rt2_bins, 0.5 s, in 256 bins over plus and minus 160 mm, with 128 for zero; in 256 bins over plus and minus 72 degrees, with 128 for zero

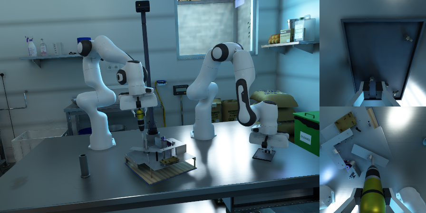R 391 -82 284, 5 4 -100, -1 -100 -4, 35. L 438 623 19, 1 -1 -100, -65 -76 0, 10. Camera 1630 -82 572, -98 9 -20, 10 99 -6

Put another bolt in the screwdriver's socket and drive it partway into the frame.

0 128 128 128 128 128 128 177 127 129 128 128 128 126 222
